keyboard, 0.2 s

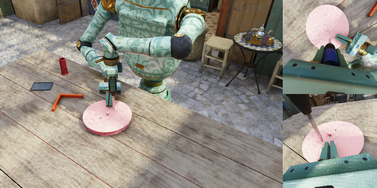R -153 786 969, 1 37 -93, -100 0 -1, 6. L -124 647 933, -1 100 -1, -15 0 99, 37. Base. Camera 836, 1 60 80, 100 -1 0

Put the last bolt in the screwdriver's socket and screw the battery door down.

R> z2 L> w1 x37
